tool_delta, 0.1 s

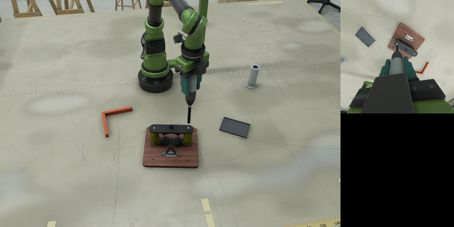R 65 596 693, 0 100 0, -78 0 -63, 35. Camera 1652, 0 72 70, 100 0 0

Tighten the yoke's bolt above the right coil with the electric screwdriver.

R499498502500500500490
